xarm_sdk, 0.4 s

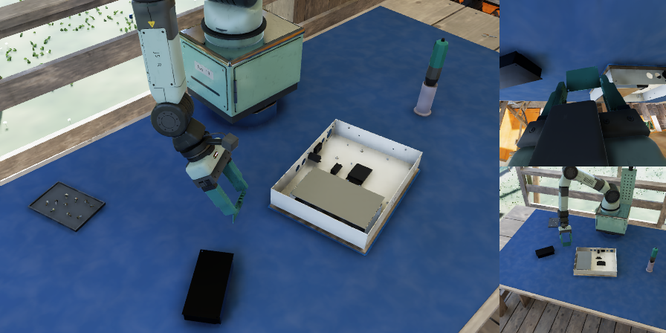R 317 -306 83, 49 25 -84, -51 86 -4, 66. Camera 876 -760 830, -55 49 -68, 67 74 0
arm.set_servo_cartesian([316.9, -305.6, 83.4, -177.3, 33.2, -148.1])
arm.set_gripper_position(592)

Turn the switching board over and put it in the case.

arm.set_servo_cartesian([318.5, -297.2, 69.9, -178.9, 50.5, -145.3])
arm.set_gripper_position(507)
